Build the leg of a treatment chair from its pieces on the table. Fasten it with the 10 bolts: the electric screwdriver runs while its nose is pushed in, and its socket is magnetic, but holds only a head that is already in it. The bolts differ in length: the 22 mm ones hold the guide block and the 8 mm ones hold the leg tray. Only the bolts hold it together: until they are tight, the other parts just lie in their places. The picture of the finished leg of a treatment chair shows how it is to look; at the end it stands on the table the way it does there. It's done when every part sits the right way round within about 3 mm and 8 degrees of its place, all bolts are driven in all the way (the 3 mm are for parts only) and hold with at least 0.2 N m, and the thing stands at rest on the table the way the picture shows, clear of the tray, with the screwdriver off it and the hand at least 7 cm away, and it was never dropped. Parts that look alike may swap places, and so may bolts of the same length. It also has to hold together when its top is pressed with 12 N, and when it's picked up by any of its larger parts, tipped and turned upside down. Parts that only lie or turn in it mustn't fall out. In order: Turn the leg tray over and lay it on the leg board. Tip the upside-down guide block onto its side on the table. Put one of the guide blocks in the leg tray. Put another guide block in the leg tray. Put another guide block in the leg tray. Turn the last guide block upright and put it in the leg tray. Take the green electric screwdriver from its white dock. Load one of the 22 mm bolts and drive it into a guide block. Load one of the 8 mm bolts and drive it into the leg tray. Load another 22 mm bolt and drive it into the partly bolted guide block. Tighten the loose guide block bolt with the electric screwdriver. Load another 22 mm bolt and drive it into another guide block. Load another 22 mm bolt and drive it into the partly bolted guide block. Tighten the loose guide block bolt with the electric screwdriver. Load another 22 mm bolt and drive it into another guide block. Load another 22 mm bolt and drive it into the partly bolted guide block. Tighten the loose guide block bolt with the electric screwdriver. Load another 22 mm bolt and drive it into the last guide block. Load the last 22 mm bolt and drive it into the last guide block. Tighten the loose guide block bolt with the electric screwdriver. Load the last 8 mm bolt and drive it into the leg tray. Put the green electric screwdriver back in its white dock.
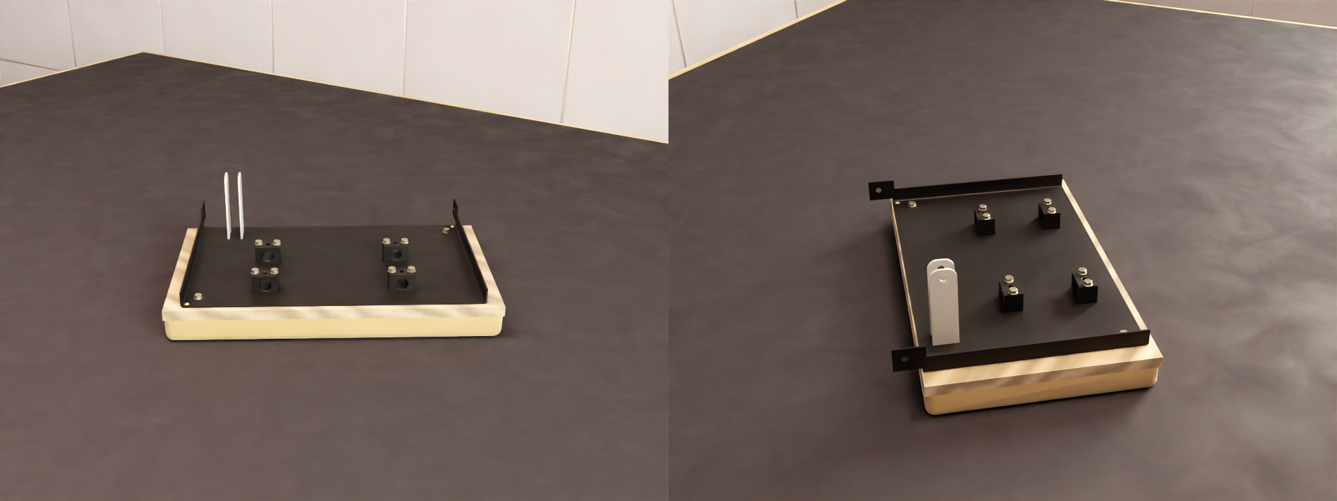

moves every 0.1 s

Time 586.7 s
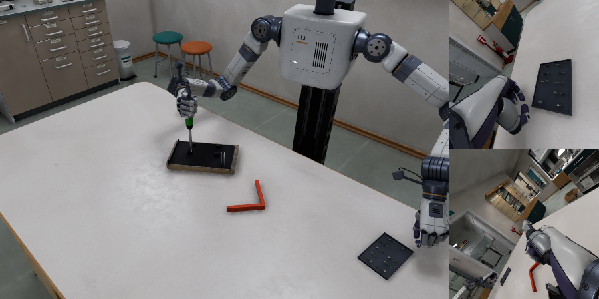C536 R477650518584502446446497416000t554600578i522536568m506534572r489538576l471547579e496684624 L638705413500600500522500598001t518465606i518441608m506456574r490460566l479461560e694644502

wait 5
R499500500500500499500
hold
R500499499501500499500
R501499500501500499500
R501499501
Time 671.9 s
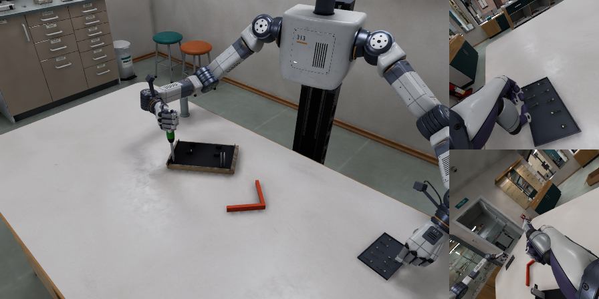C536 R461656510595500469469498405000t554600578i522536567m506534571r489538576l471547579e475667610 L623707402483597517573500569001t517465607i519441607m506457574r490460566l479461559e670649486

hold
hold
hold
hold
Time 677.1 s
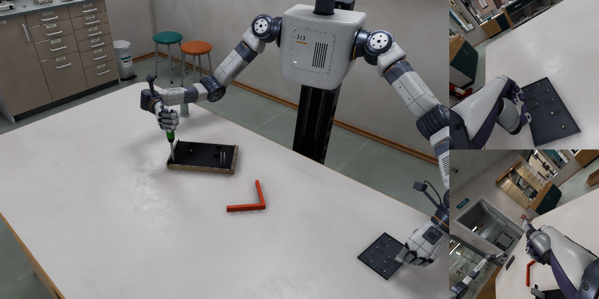C536 R461656510595500469469497405000t554600578i522536567m506534571r489538576l471547579e483674602 L623707402483597517573500569001t517465607i519441607m506457574r490460566l479461559e670649486

R500500499
R501500501
R500499502
R499499502
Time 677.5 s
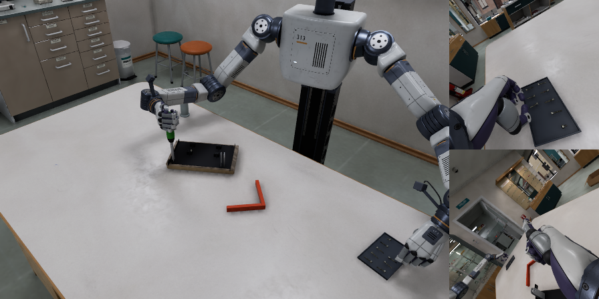C536 R462656510595500469469497405000t554600578i522536567m506534571r489538576l471547579e483674602 L623707402483597517573500569001t517465607i519441607m506457574r490460566l479461559e670649486

R498500500
R498500499
R499500498
R500499498
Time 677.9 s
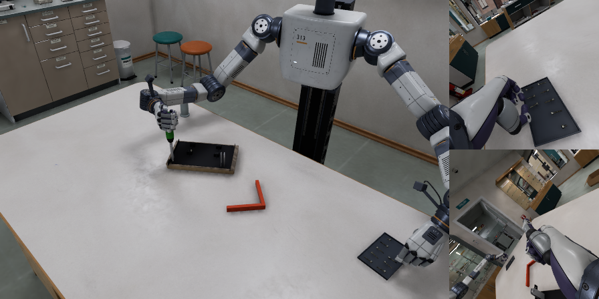C536 R461656510595500469469497405000t554600578i522536567m506534571r489538576l471547579e482673601 L623707402483597517573500569001t517465607i519441607m506457574r490460566l479461559e670649486

R501499499
R502500500
hold
R501499501
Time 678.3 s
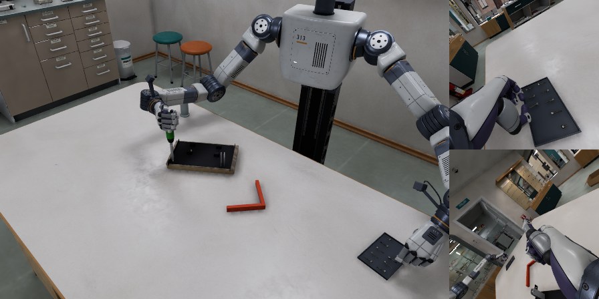C536 R461656510595500469469497405000t554600578i522536567m506534571r489538576l471547579e483674601 L623707402483597517573500569001t517465607i519441607m506457574r490460566l479461559e670649486

hold
hold
hold
hold
Re505503492
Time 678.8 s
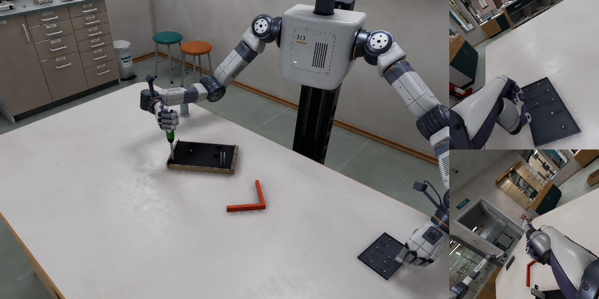C536 R461656510595499469469497405000t554600578i522536567m506534571r489538576l471547579e483674602 L623707402483597517573500569001t517465607i519441607m506457574r490460566l479461559e670649486

hold
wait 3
R500500501500500500500
hold
R501501501
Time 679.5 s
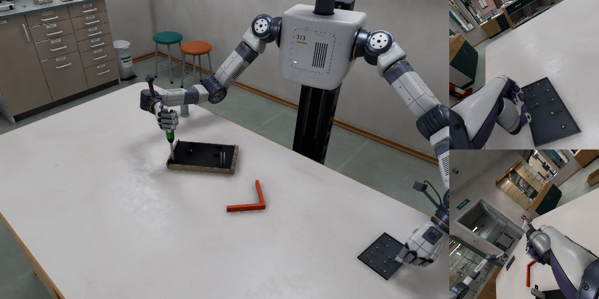C536 R461656510595499469469497405000t554600578i522536567m506534571r489538576l471547579e484675600 L623707402483597517573500569001t517465607i519441607m506457574r490460566l479461559e670649486

hold
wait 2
R499500500
hold
hold
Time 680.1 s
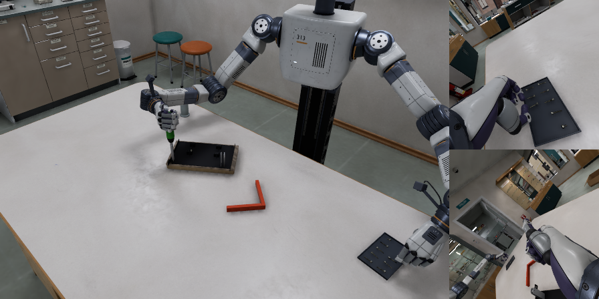C536 R461656510595499469469497405000t554600578i522536567m506534571r489538576l471547579e484675600 L623707402483597517573500569001t517465607i519441607m506457574r490460566l479461559e670649486

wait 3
Re503502495
hold
hold
R501500499
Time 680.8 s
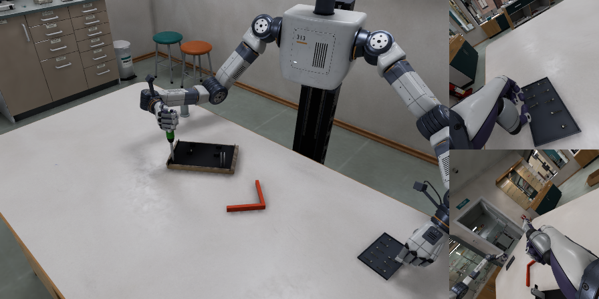C536 R461656510595499469469497405000t554600578i522536567m506534571r489538576l471547579e485675599 L623707402483597517573500569001t517465607i519441607m506457574r490460566l479461559e670649486

R501500498
R502499498499500500500
hold
R501499501
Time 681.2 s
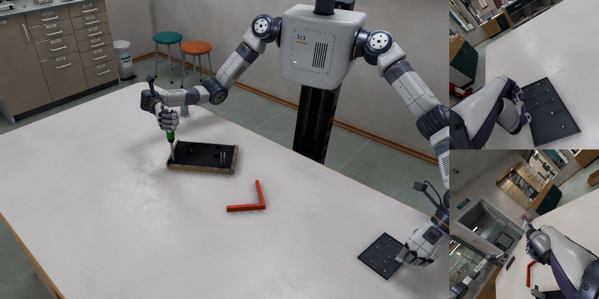C536 R462656510595499469469496405000t554600578i522536566m506534571r489538576l471547579e485675598 L623707402483597517573500569001t517465607i519441607m506457574r490460566l479461559e670649486

hold
R499499502
R498499501
R498499499
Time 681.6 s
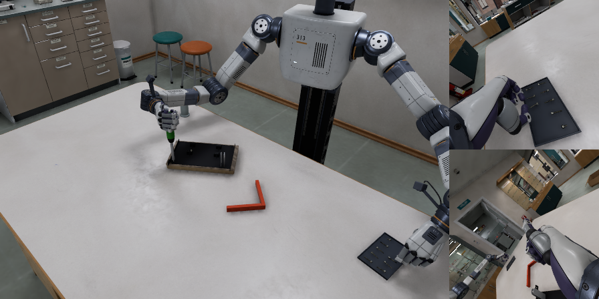C536 R462656510595499469469496405000t554600578i522536566m506534571r489538576l471547579e485675598 L623707402483597517573500569001t517465607i519441607m506457574r490460566l479461559e670649486

R499500498
R501500498
hold
R502499500
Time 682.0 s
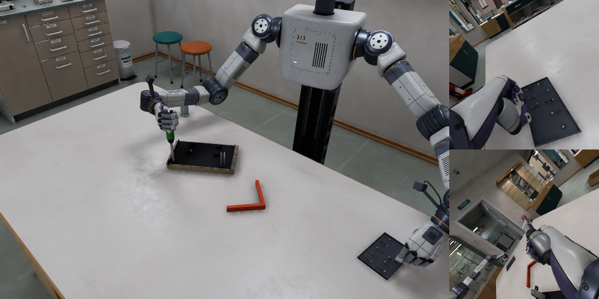C536 R461656510595499469469496405000t554600578i522536566m506534571r489538576l471547579e485675598 L623707402483597517573500569001t517465607i519441607m506457574r490460566l479461559e670649486

hold
R500500501
hold
hold
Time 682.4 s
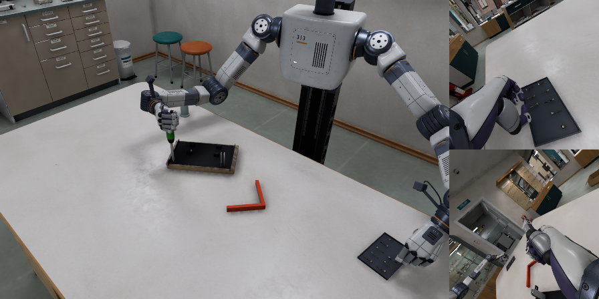C536 R461657510595499469469496405000t554600578i522536566m506534571r489538576l471547579e485675598 L623707402483597517573500569001t517465607i519441607m506457574r490460566l479461559e670649486

hold
hold
R501499500e502501496
hold
hold
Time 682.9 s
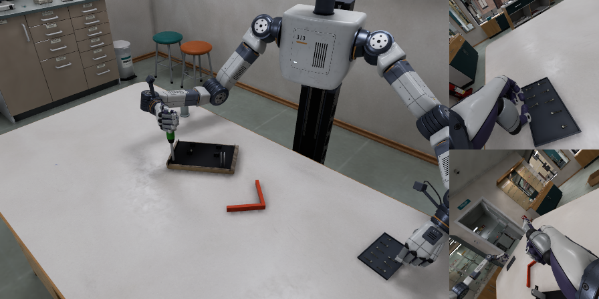C536 R462656510595499469469496405000t554600578i522536566m506534571r489538576l471547579e486676597 L623707402483597517573500569001t517465607i519441607m506457574r490460566l479461559e670649486

hold
Ri500501500m500502499r500501499l500500498
R500500500500500500500l500499498
R500502500r500501498
R500503500i500501499m500502499r500501498l500499498
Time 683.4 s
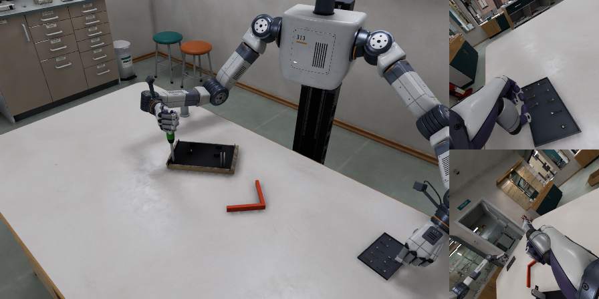C536 R461657510595498469469496405000t554600578i522537567m505535572r489539577l471547578e486676597 L623707402483597517573500569001t517465607i519441607m506457574r490460566l479461559e670649486

R500504501500500500500i500500496m500501495r500499496l500499499
R500504501
R500506500500500499500
R500507499
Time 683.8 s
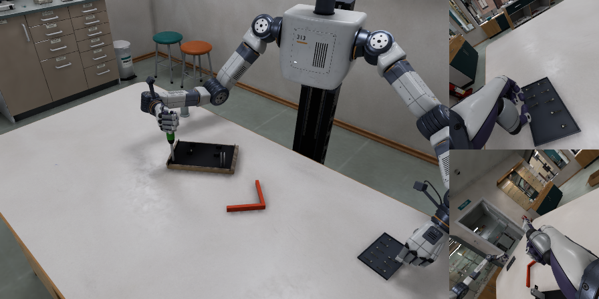C536 R461658510595498469469496405000t554600578i522536565m506534571r489537575l471546578e486676597 L623707402483597517573500569001t517465607i519441607m506457574r490460566l479461559e670649486

R500508499m500502496r500500497
hold
R500507500
Ri500500497
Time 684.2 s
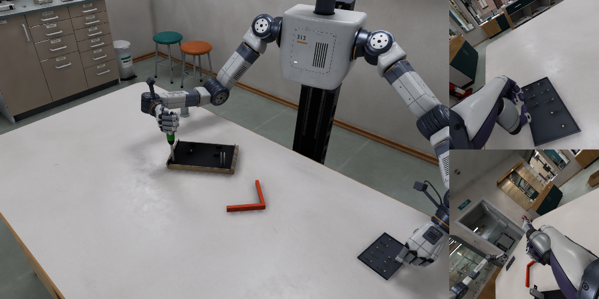C536 R462658510595498469469495405000t554600578i522536565m506534570r489537575l471546577e486676597 L623707402483597517573500569001t517465607i519441607m506457574r490460566l479461559e670649486

Rm500502496r500500497
hold
hold
R500506499m499502496r500500497
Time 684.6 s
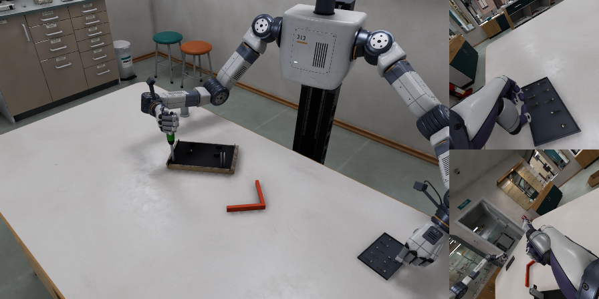C536 R462659510595499469469495405000t554600578i522535564m506533570r489537575l471546577e486676597 L623707402483597517573500569001t517465607i519441607m506457574r490460566l479461559e670649486

hold
hold
R500506500m500502496r500500497
hold
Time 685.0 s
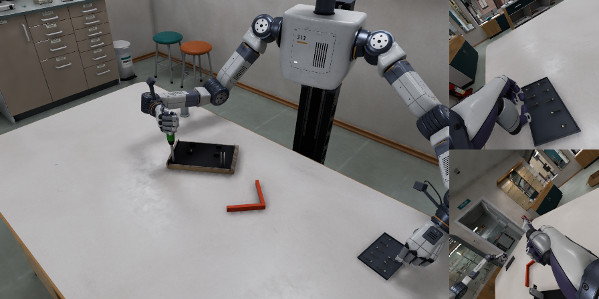C536 R462659510595499469469495405000t554600578i522535564m505533570r489536574l471546577e487676597 L623707402483597517573500569001t517465607i519441607m506457574r490460566l479461559e670649486

hold
R499506499i500500497m500502496
Rr500500497
R500506499
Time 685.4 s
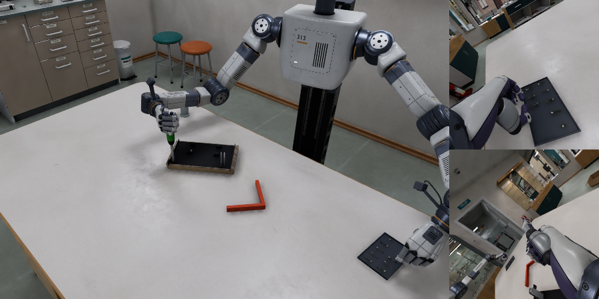C536 R462659510595499469469495405000t554600578i523535563m506533569r489536574l471546577e486676597 L623707402483597517573500569001t517465607i519441607m506457574r490460566l479461559e670649486

R500506500m500502496l500499499
R500507500r500500497
hold
Rm500502496
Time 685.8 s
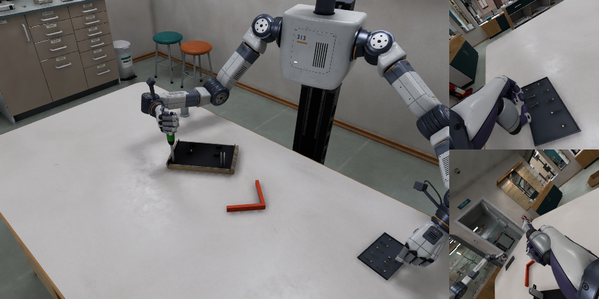C536 R462659510595499469469495405000t554600578i523535563m506533569r489536574l471545577e487676597 L623707402483597517573500569001t517465607i519441607m506457574r490460566l479461559e670649486

Rr500500497l500499499
Rm499502495
hold
Rr500500496
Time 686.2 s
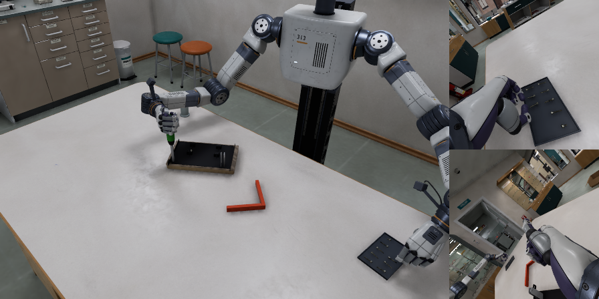C536 R462659510595499469469495405000t554600578i523535563m505532568r489535574l471544577e487676597 L623707402483597517573500569001t517465607i519441607m506457574r490460566l479461559e670649486

R500506499l500499498
hold
hold
R500507500
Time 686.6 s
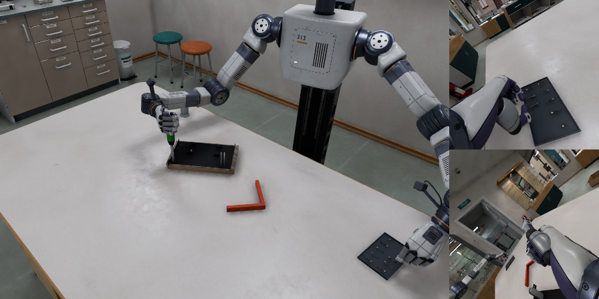C536 R462659510595499469469495405000t554600578i523534562m505531567r489534572l472543576e487676597 L623707402483597517573500569001t517465607i519441607m506457574r490460566l479461559e670649486

Rm500502495r500501497l500500499
hold
R499507499
hold
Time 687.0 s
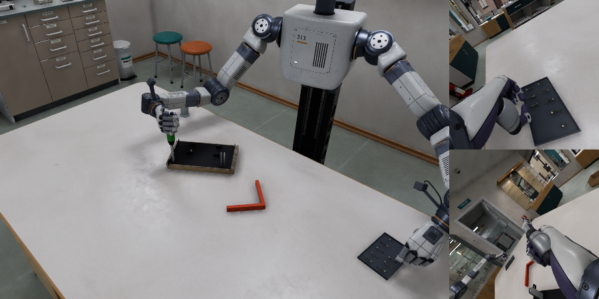C536 R462659510595499469469495405000t554600578i523534562m505531567r489534572l472543576e487676597 L623707402483597517573500569001t517465607i519441607m506457574r490460566l479461559e670649486

hold
hold
hold
hold
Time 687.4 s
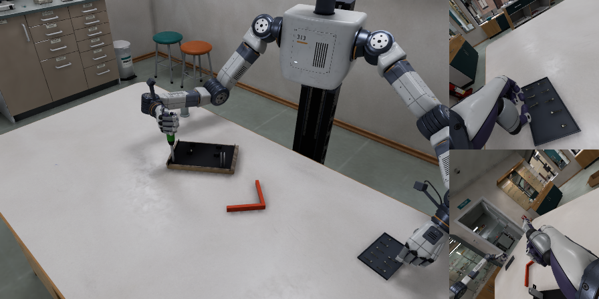C536 R462659510595499469469495405000t554600578i523534562m506531567r489534572l472543576e487676597 L623707402483597517573500569001t517465607i519441607m506457574r490460566l479461559e670649486

hold
hold
hold
hold
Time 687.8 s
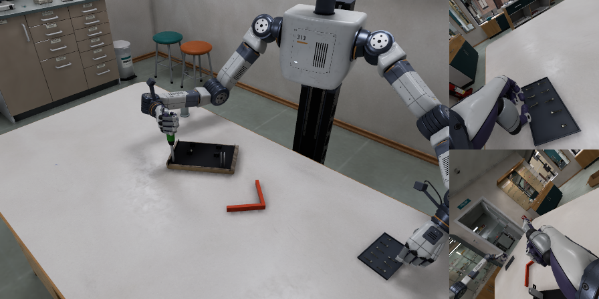C536 R462659510595499469469495405000t554600578i523534562m506531567r489534572l472543576e487676597 L623707402483597517573500569001t517465607i519441607m506457574r490460566l479461559e670649486

hold
hold
hold
hold
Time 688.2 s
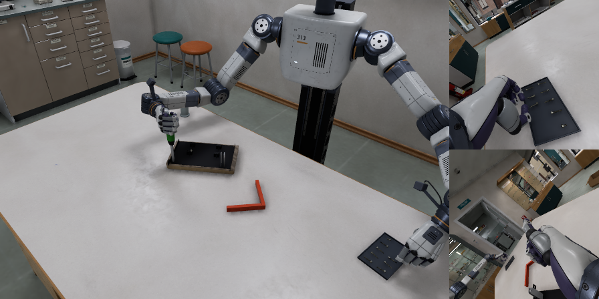C536 R462659510595499469469495405000t554600578i523534562m506531567r489534572l472543576e487676597 L623707402483597517573500569001t517465607i519441607m506457574r490460566l479461559e670649486

hold
hold
hold
hold
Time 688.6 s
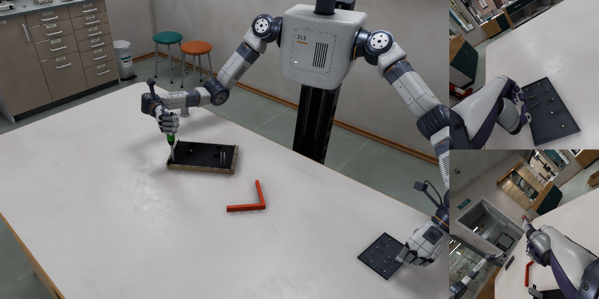C536 R462659510595499469469495405000t554600578i523534562m506531567r489534572l472543576e487676597 L623707402483597517573500569001t517465607i519441607m506457574r490460566l479461559e670649486

hold
hold
hold
hold
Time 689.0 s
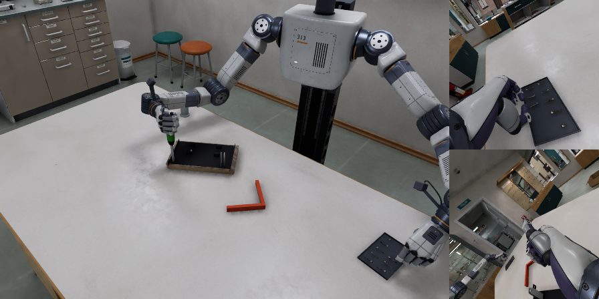C536 R462659510595499469469495405000t554600578i523534562m506531567r489534572l472543576e487676597 L623707402483597517573500569001t517465607i519441607m506457574r490460566l479461559e670649486

hold
R500505500
R500500500501499499500
R499496499m500502496
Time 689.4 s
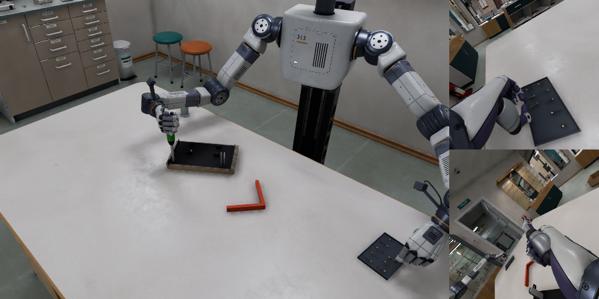C536 R462659510595499470470495405000t554600578i523534562m505531567r489534572l472543576e486676597 L623707402483597517573500569001t517465607i519441607m506457574r490460566l479461559e670649486

R499494499501500499500
R499494500
R500492501
R500489501
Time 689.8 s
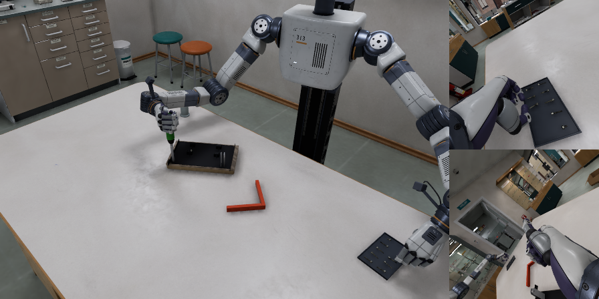C536 R461657510595498470470497405000t554600578i523534562m505531567r489534572l472543576e486676597 L623707402484597517573500569001t517465607i519441607m506457574r490460566l479461559e670649486

R500484500500500501500
R500482500
R500487500
hold
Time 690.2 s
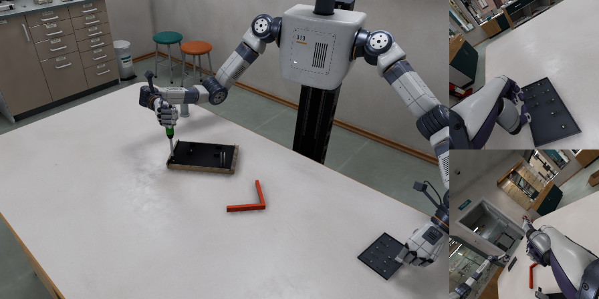C536 R461652510595499470470496405000t554600578i523534562m505531567r489534572l472543576e485675597 L623707402483597517573500569001t517465607i519441607m506457574r490460566l479461559e670649486

hold
hold
hold
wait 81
L499503501
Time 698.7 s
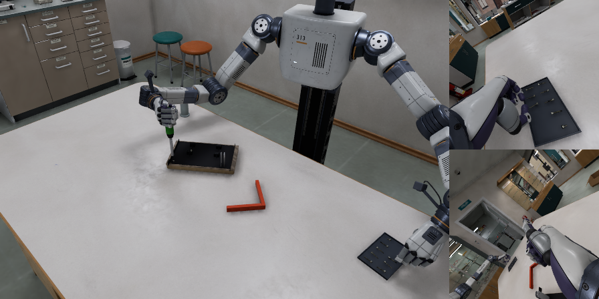C536 R461651510595498470470496405000t554600578i523534562m505531567r489534572l472543576e485675597 L623707402483597517573500569001t517465607i519441607m506457574r490460566l479461559e670649486

L497507503
L495513504
L494516505
L495516504
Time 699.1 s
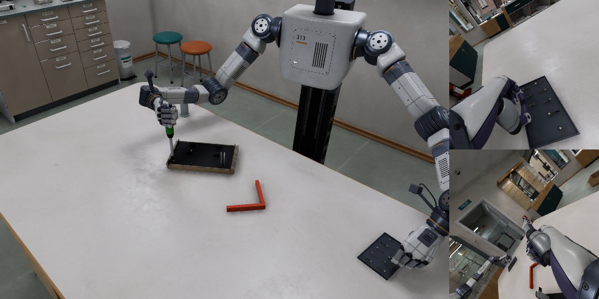C536 R461651510595498470470496405000t554600578i523534562m505531567r489534572l472543576e485675597 L621710403483597517573500569001t517465607i519441607m506457574r490460566l479461559e669651487

L497513503500499500500
L498510502
L499507501
L500505500
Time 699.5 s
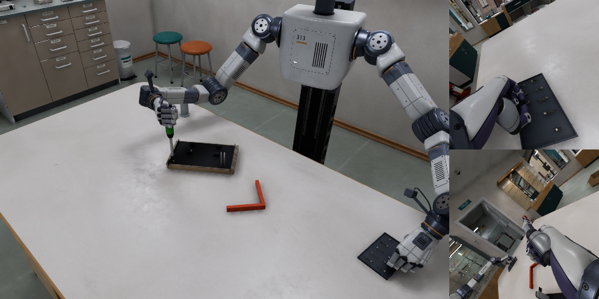C536 R461651510595498470470496405000t554600578i523534562m505531567r489534572l472543576e485675597 L620715404483597517572500569001t517465607i519441607m506457574r490460566l479461559e668652488

L501503500
hold
hold
hold
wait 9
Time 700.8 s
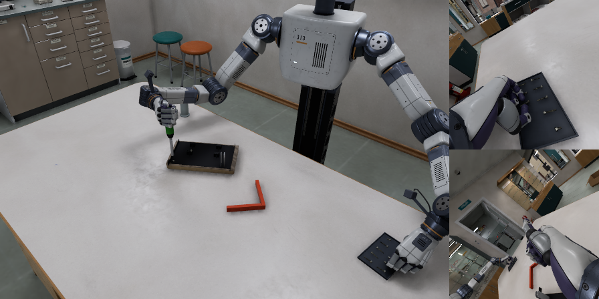C536 R461651510595498470470496405000t554600578i523534562m505531567r489534572l472543576e485675597 L620716404483597517572500569001t517465607i519441607m506457574r490460566l479461559e667653488

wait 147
L500501500
hold
L500502500
hold
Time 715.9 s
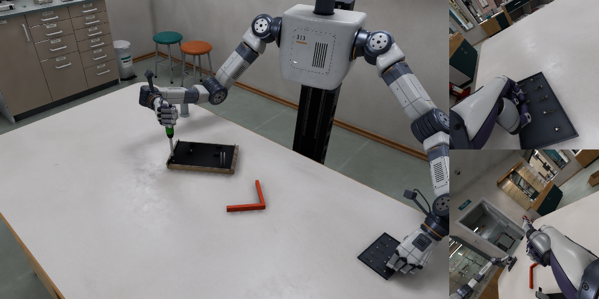C536 R461651510595498470470496405000t554600578i523534562m505531567r489534572l472543576e485675597 L620716404483597517572500569001t517465607i519441607m506457574r490460566l479461559e667653488

L500502500t500494500i500504501
hold
Li500504501
Lt500496500i500505500
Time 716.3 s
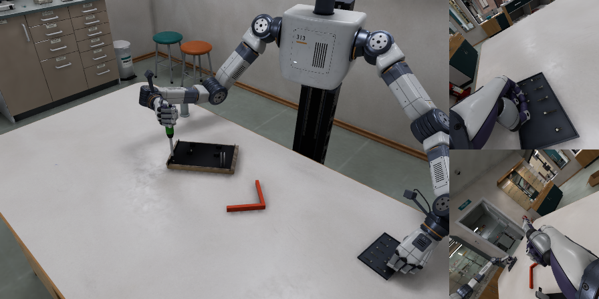C536 R461651510595498470470496405000t554600578i523534562m505531567r489534572l472543576e485675597 L620716404483597517572500569000t517460607i519444608m506457574r490460566l479461559e667653488

Lt500501499i500501499
Lt501498498i501504498m500500499r500500499
Lt501496497i501505497m500500497r500500497l500500497
hold
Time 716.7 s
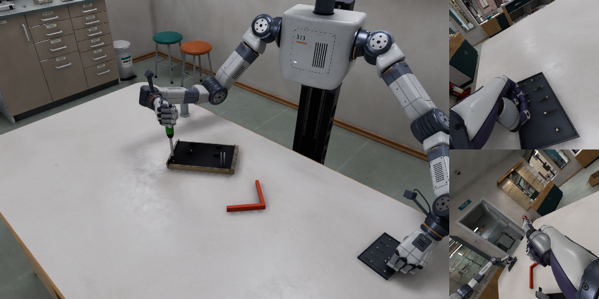C536 R461651510595498470470496405000t554600578i523534562m505531567r489534572l472543576e485675597 L620716404483597517572501569000t518459606i519447608m506457572r490460564l479461558e667653488

Lm500500497r500500497
Li501505497m500500497r500500497l501499498
Lm500500497r500500497l501499498
Lm500500497r500500497l501499498
Lm500500497r500500497l500500498
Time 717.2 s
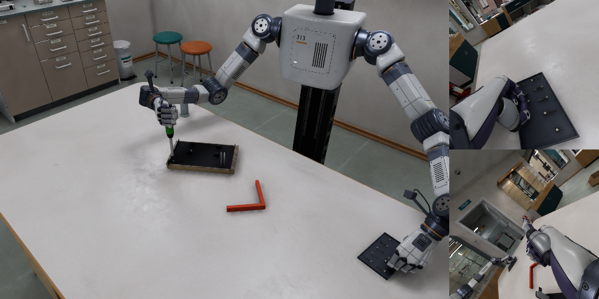C536 R461651510595498470470496405000t554600578i523534562m505531567r489534572l472543576e485675597 L620716404483597517572501569000t518459606i519447608m506456568r490460561l479460555e667653488

Lm500500497l500500498
L501500500m500500497r500499497l500500498
L501496500m500500497
L501490500i501504498l500499499
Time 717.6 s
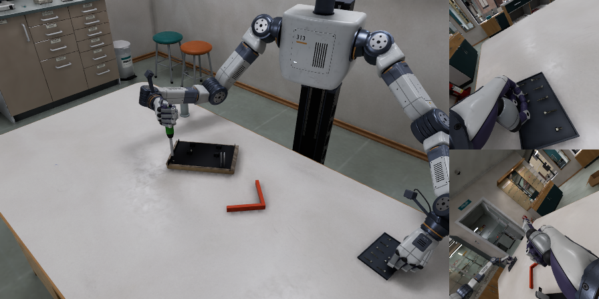C536 R461651510595498470470496405000t554600578i523534562m505531567r489534572l472543576e485675597 L620716404483597517572500569000t518459606i519447608m507456565r490459558l479460552e667653488

L500484500m500499498r499499499l500499499
L500486501
Lm500499499r499499499l500499499
Lr500498499
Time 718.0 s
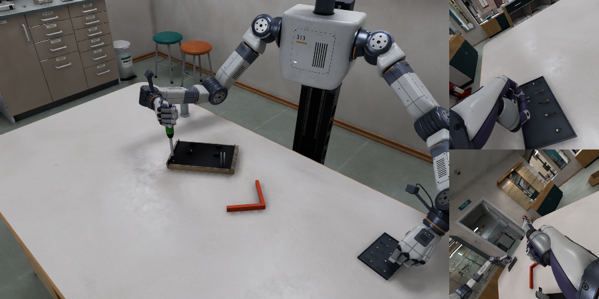C536 R461651510595498470470496405000t554600578i523534562m505531567r489534572l472543576e485675597 L620711404483597517572500569000t518459606i519447608m506455563r490458556l478458551e669651488

hold
hold
hold
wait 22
Re494497508
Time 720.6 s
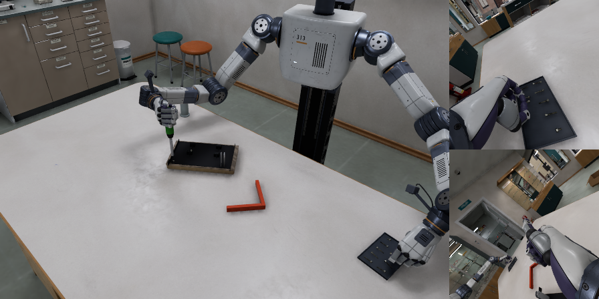C536 R461651510595498470470496405000t554600578i523534562m505531567r489534572l472543576e485675597 L620711404483597517572500569000t518459606i519447608m506455563r490457556l478458551e669651488

Re487492517
Re483489523
R500499501e482486523
Re482485522
